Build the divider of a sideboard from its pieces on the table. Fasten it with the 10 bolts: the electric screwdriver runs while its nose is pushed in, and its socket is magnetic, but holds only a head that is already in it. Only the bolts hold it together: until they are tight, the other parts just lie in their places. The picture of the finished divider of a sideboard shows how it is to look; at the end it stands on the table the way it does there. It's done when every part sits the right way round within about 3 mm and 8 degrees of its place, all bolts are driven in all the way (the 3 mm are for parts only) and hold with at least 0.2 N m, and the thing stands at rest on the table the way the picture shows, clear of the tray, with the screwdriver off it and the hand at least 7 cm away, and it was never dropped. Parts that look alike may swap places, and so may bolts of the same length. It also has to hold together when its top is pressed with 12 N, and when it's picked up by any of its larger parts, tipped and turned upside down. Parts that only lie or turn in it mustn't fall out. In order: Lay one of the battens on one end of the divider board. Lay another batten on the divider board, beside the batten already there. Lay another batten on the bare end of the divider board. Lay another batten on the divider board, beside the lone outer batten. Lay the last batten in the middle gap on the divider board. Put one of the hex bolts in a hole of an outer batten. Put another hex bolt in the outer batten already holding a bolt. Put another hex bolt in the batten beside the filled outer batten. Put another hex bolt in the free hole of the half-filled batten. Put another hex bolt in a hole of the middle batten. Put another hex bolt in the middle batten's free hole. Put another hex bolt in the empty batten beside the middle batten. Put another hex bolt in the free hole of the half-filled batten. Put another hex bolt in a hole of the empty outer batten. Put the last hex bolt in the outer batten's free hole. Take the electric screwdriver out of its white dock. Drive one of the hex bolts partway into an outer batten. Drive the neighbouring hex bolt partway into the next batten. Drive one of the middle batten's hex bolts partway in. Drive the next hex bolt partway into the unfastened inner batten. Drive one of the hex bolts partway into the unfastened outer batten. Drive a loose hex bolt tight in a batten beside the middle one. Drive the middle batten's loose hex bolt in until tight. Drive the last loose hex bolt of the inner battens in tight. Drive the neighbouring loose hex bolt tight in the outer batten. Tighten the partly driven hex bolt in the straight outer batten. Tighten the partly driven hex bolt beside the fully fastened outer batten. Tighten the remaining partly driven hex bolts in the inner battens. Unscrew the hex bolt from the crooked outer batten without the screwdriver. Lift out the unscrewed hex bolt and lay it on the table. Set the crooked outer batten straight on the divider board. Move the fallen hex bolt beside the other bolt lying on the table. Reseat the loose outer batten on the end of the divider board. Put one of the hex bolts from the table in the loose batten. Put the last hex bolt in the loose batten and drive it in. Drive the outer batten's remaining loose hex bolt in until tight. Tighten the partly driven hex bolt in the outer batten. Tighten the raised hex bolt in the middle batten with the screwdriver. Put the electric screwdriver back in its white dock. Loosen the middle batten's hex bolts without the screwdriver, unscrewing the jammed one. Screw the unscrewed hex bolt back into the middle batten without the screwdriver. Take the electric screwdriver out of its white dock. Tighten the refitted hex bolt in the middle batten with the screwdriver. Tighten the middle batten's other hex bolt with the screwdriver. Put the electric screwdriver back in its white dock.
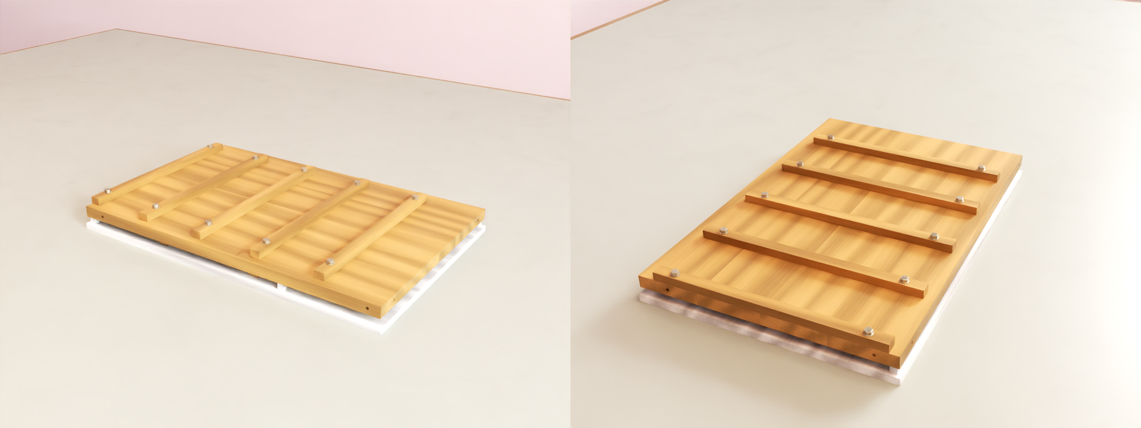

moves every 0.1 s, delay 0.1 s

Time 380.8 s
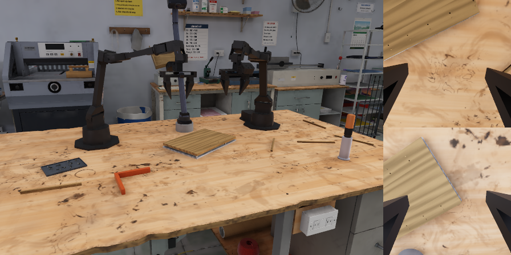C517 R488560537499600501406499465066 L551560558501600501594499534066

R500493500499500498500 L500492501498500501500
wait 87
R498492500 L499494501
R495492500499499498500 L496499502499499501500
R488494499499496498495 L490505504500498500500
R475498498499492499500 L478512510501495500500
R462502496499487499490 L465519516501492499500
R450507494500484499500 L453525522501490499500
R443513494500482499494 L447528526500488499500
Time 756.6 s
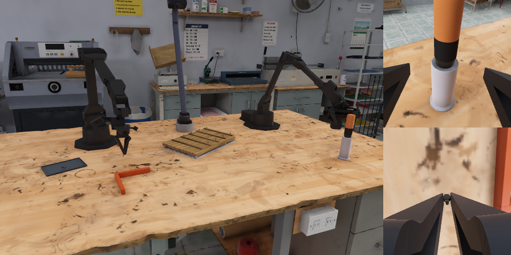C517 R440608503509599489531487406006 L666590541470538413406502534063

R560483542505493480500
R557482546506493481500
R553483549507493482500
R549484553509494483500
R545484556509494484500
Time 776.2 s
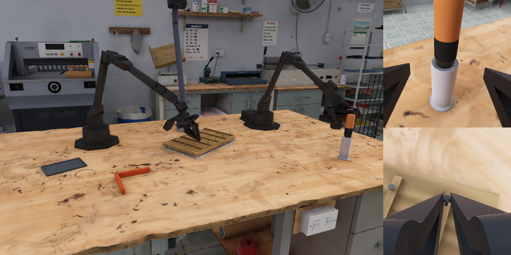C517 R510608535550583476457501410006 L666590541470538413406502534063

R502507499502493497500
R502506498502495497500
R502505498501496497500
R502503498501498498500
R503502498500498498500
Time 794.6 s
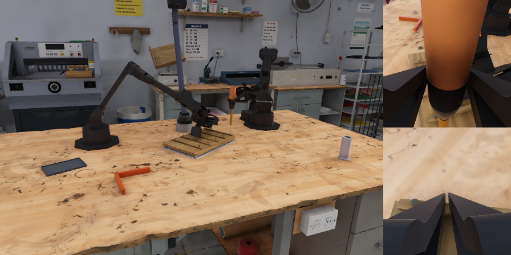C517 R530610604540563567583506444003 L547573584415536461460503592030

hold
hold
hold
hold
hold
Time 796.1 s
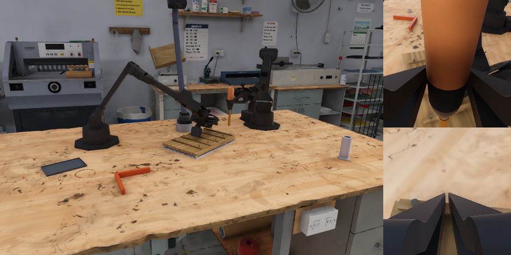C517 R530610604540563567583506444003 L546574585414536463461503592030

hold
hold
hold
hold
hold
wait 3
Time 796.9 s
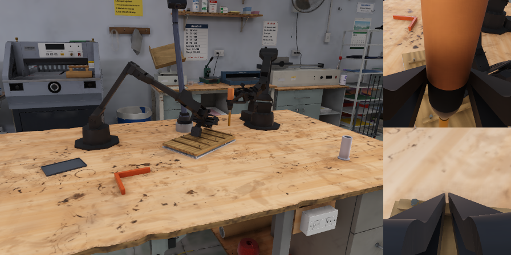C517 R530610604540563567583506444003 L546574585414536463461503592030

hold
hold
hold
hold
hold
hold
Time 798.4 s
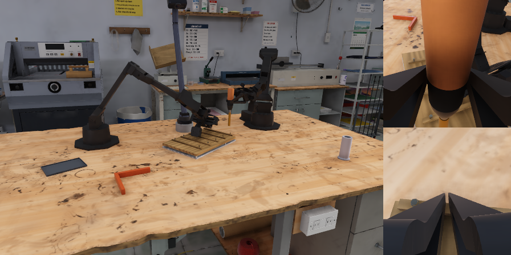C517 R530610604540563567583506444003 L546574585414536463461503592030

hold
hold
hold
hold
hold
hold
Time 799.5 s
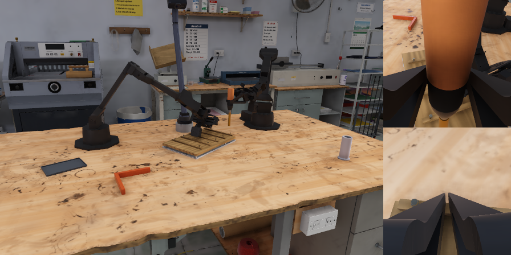C517 R530610604540563567583506444003 L546574585414536463461503592030

L501501499
L503507501
L505512502500500501500
L504512501499502501500
L502508500499504501500
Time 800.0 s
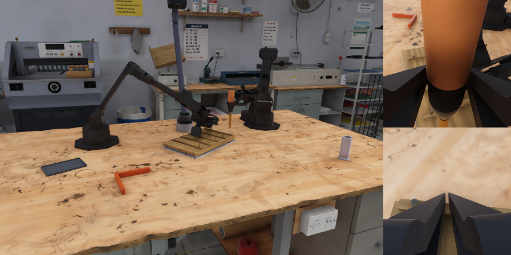C517 R530610604540563567583506444003 L547578586414537464462504593030

L501503498499505502500
L500501498500505502500
L499499498
hold
hold
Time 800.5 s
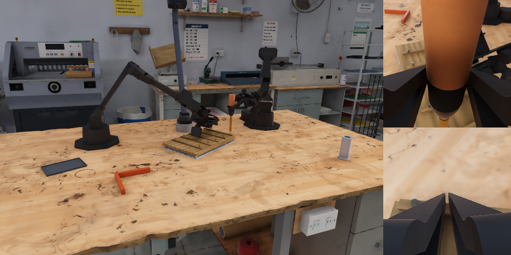C517 R530610604540563567583506444003 L548582587412537469468503595030

hold
hold
hold
hold
hold
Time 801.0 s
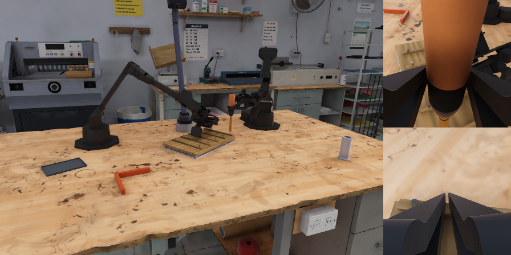C517 R530610604540563567583506444003 L547582587412537469468503595030

hold
hold
hold
hold
L498493496498501502500
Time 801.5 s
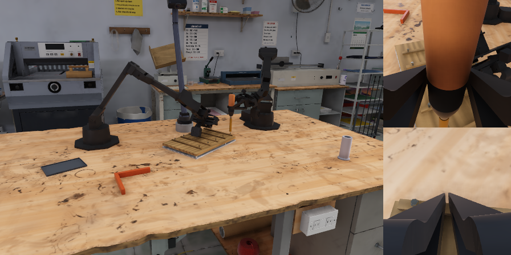C517 R530610604540563567583506444003 L547582587412537469468503595030

L499495496498502502500
L499497497498503502500
L500498496498503501500
L500498497498504501500
L500498497498504501500
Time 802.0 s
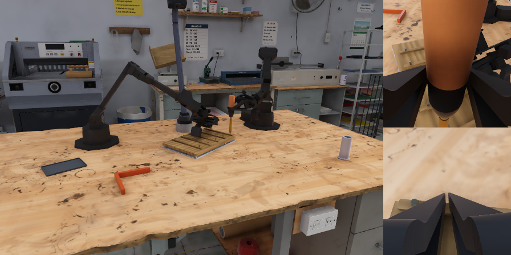C517 R530610604540563567583506444003 L548583587411537472471503596030

L499497497
L499499498499502500500
L499503499500501499500
L500506500501501498500
L500507500501500498500
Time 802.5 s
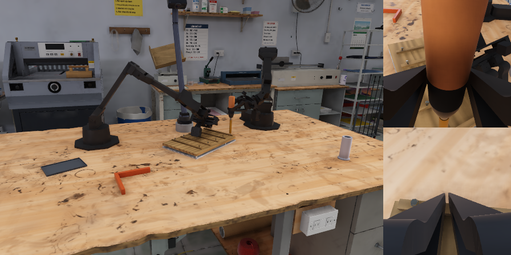C517 R530610604540563567583506444003 L548584587410537475474502597030

L501508500
hold
hold
hold
hold
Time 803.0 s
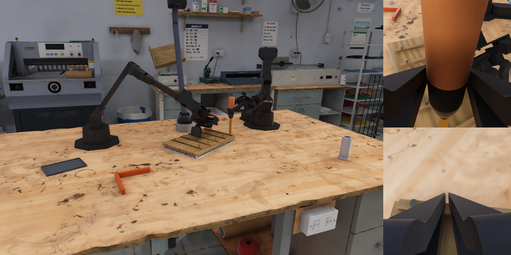C517 R530610604540563567583506444003 L547585587410537475474502597030

hold
hold
L502506501
L502507501501500498500
L502508501
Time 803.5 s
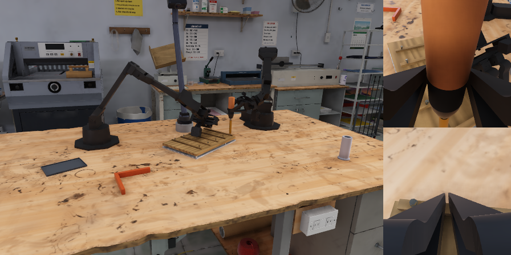C517 R530610604540563567583506444003 L547585587410537475474502597030

hold
hold
hold
hold
hold
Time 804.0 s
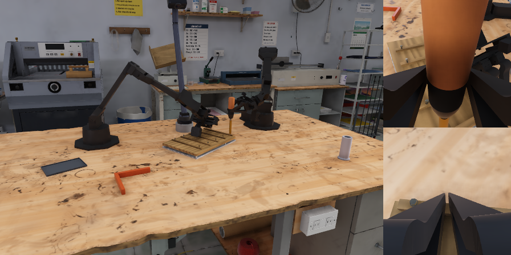C517 R530610604540563567583506444003 L547585587410537475474502597030

hold
L501502501499500499500
L500494500497500501500
L498487499496499502500
L498481498495498502500
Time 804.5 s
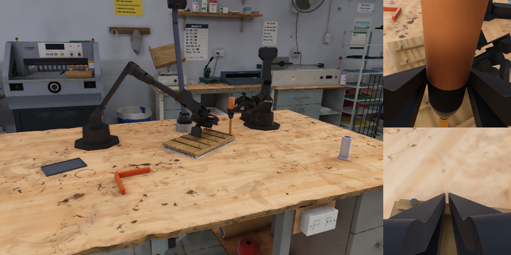C517 R531610604540562567583506444003 L547585587410537475474502596030

L497476496495498501500
L498467495
L493465490496500501500
L485468481497502500500
R499499499499500500500 L476473472498504500500
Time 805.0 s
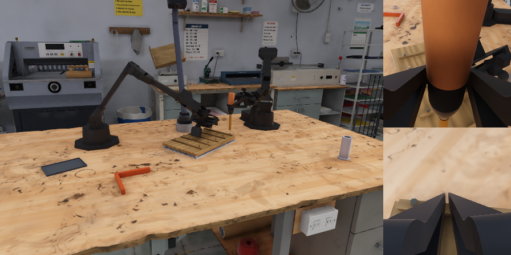C517 R531610604540562567583506444003 L547579586411537473472502596030

R503483500500500497500 L469479466498505500500
R503473500500500496500 L471486468498504501500
R502468499 L478489476497503501500
R497464493501505496500 L487491485
R491462483501514496500
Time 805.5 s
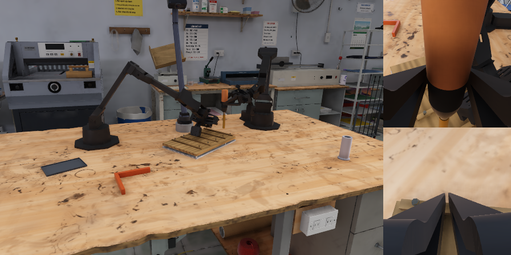C517 R530609603540563567583507444003 L537575576410538478478503597030

R484469471501522497500
R480479463500528497500
R481493465500525498500
R486507475499518499500
R492512486500510500500
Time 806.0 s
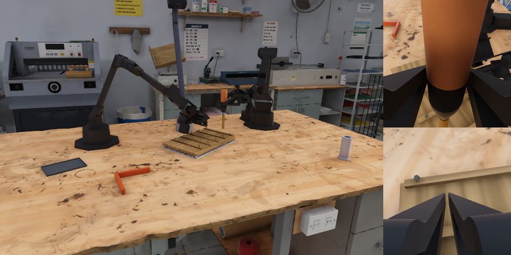C517 R523606593556563553564507424003 L537575575410538478478503597030

R498507494 L498491496498500502500
R501502497
hold
R501501498
R499503498499501500500
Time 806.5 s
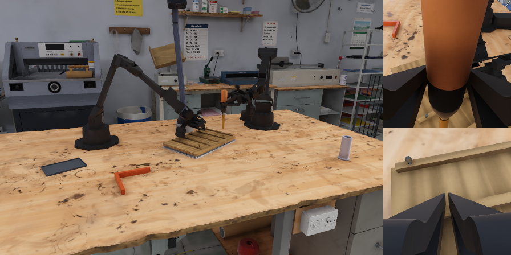C517 R521610591559563550560507420003 L537575575410538478478503597030

R498505498499501501500
R497507498
R496508499499500502500
hold
hold
hold
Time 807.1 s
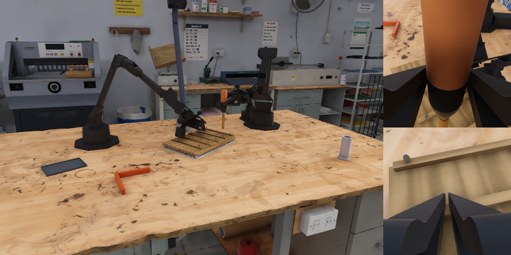C517 R521611591559563549559507420003 L537575575410538478478503597030

hold
hold
hold
hold
hold
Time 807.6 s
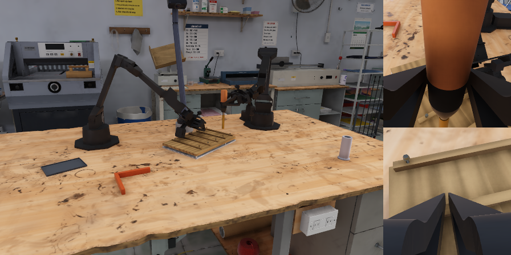C517 R521611591559564549559507420003 L537575575410538478478503597030

hold
hold
hold
hold
hold
hold
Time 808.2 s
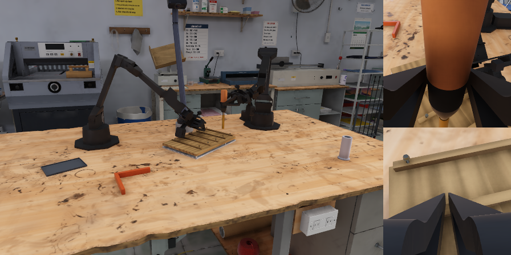C517 R521611591559564549559507420003 L537575575410538478478503597030

hold
hold
hold
hold
hold
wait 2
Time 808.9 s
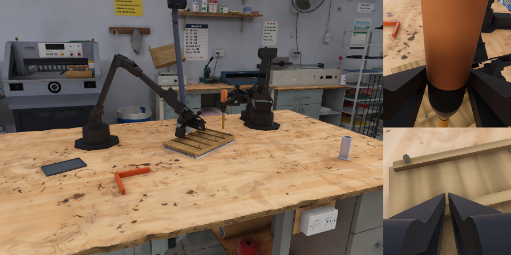C517 R521611591559564549559507420003 L537575575410538478478503597030

hold
hold
hold
hold
hold
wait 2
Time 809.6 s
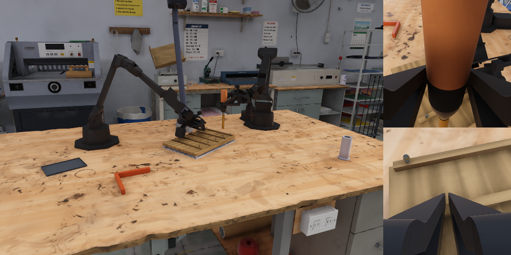C517 R521611591559564549559507420003 L537575575410538478478503597030

hold
hold
hold
hold
hold
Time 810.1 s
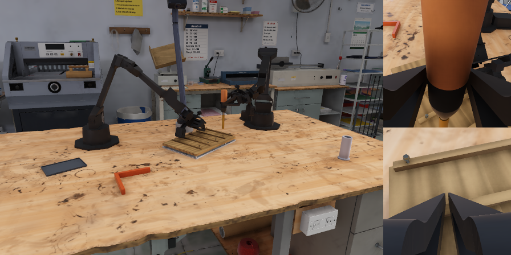C517 R521611591559564549559507420003 L537575575410538478478503597030

hold
L498491497
hold
hold
hold
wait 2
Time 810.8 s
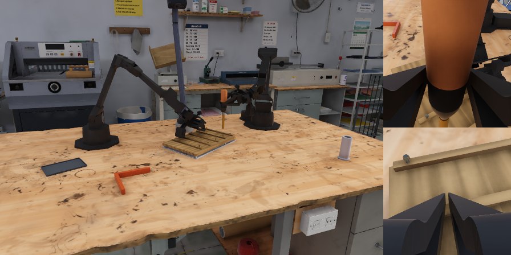C517 R521611591559564549559507420003 L537575575410538478478503597030

hold
hold
hold
hold
hold
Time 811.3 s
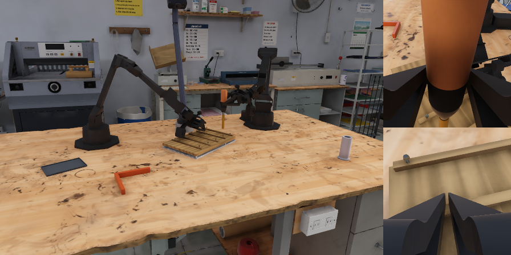C517 R521611591559564549559507420003 L537575575410538478478503597030

hold
hold
L498493498
L499498499499500502500
L500505501500500502500
L501512503501501502500
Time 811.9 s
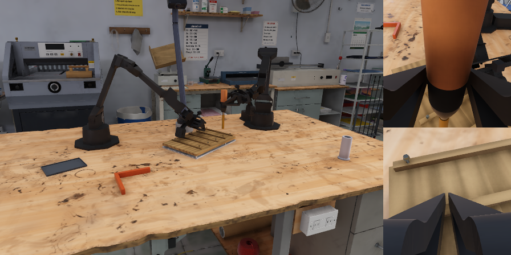C517 R521611591559564549559507420003 L536576575410537478478504598030

L502513502500502502500
L502509500499504502500
L501504498499505502500
L500500498499505502500
L499498497499504502500
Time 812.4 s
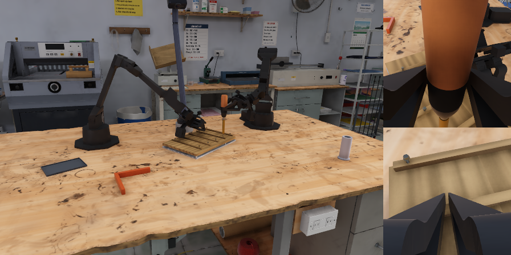C517 R521611591559564549559507420003 L537581576409537483483503598030

hold
hold
hold
hold
hold
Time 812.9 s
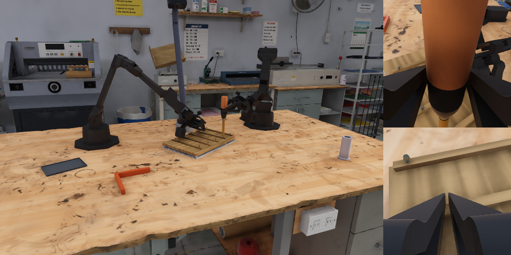C517 R521611591559564549559507420003 L537583576408537486485502599030

hold
hold
hold
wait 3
L499493496498501501500
L499494496498502502500
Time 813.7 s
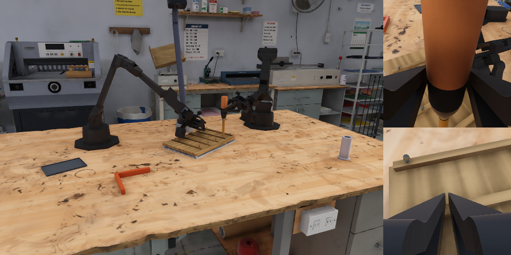C517 R521611591559564549559507420003 L537582576408537486485502599030

L499497496498503502500
L499498497498504502500
L500499497498504501500
L500498497498504501500
L500501498499502500500
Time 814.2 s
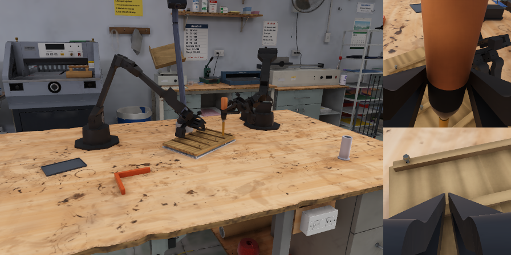C517 R521611591559564549559507420003 L537584576408537489489502599030

L500505499500501499500
L500508500500501498500
L501509501501500497500
L501509501
hold
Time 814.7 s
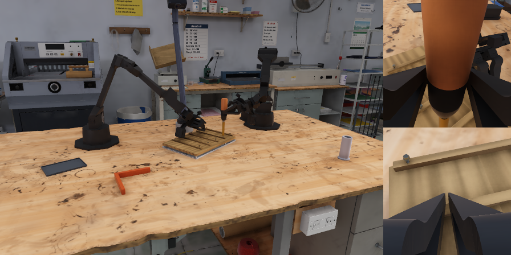C517 R521611591559564549559507420003 L537585576407537491491501600030

hold
R496508499
hold
hold
hold
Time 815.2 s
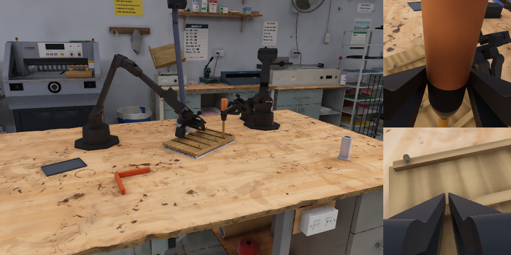C517 R521611591559564549559507420003 L537585576408537490490502600030

L502507501
L502508501
hold
L502508501
hold
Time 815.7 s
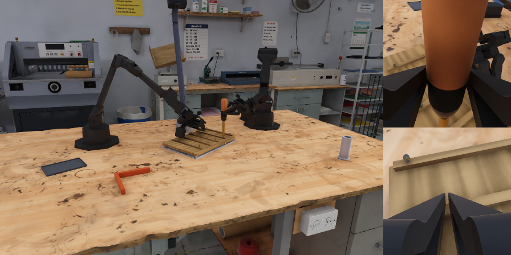C517 R521611591559564549559507420003 L537586576408538491491502600030

L502508502
hold
hold
hold
hold
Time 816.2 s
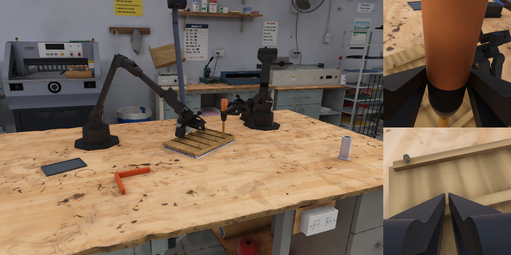C517 R521611591559564549559507420003 L537586576408537491490502600030

hold
hold
hold
L501501501500500499500
L499491501498500501500
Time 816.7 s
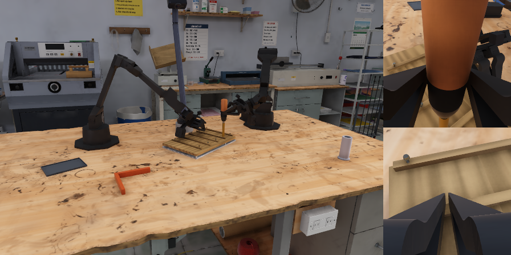C517 R521611591559564549559507420003 L537586576408537491490502600030

L498484500497500502500
L498480500497499502500
L497475499496498501500
L497464496
L491460489496497502500
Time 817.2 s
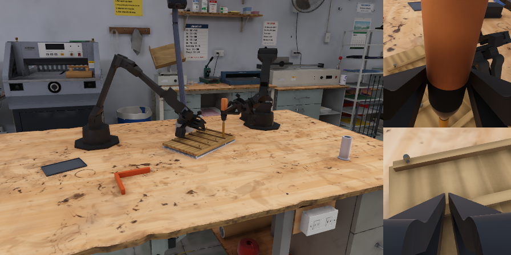C517 R521611591559564549559507420003 L537585576408538490490502599030

L483463477495495501500
R499499500500500500500 L474469469496493501500
R504485501500500497500 L467473464496491502500
R506476500501500496500 L470481468497492503500
R505470499 L479486476
